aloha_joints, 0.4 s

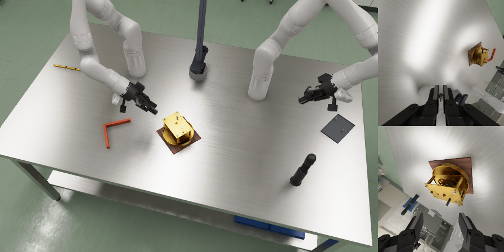R joints -25 32 -30 125 -59 42 -3, 404 -108 179, 2 77 -63, -79 -37 -48, 60. L joints -65 20 -7 101 -17 89 39, 277 506 268, 2 -58 -82, 39 -75 54, 7. Camera 1139 258 1235, -54 -15 -83, -25 97 -1
[-1.126, 0.352, -0.121, 1.760, -0.293, 1.555, 0.679, 0.08, -0.436, 0.564, -0.521, 2.175, -1.036, 0.737, -0.051, 0.71]

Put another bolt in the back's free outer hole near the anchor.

[-1.096, 0.349, -0.215, 1.846, -0.382, 1.522, 0.880, 0.00, -0.436, 0.564, -0.521, 2.175, -1.036, 0.737, -0.051, 0.71]
